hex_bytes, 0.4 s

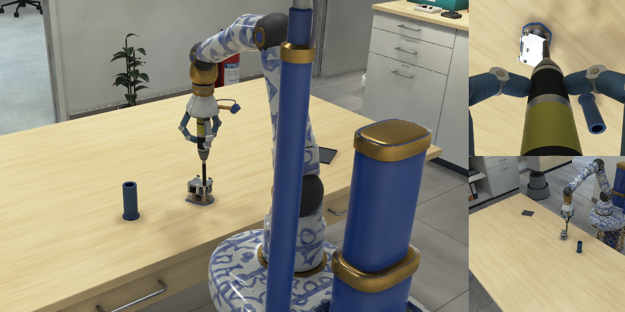R -69 690 1511, -1 100 1, -65 0 -76, 29, tips 0 -24 132, 23 11 132, -17 7 132. Base. Camera 884, 1 43 90, 100 -3 0

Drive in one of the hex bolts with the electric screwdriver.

800800800800800800E6C800800800800800800800800800800800800
